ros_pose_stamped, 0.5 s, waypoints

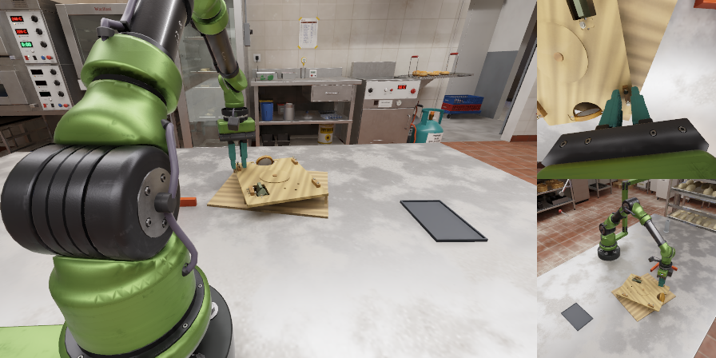R 489 -55 55, 0 0 -100, -22 97 0, 20. Camera -174 -122 314, 90 -2 -43, -3 -100 -1
pose: {position: {x: 0.4893, y: -0.0552, z: 0.0545}, orientation: {x: -0.112, y: 0.994, z: 0.001, w: 0.000}}
gripper: {position: 0.0196}

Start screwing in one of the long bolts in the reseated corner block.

pose: {position: {x: 0.4897, y: -0.0560, z: 0.0710}, orientation: {x: -0.113, y: 0.994, z: 0.001, w: 0.000}}
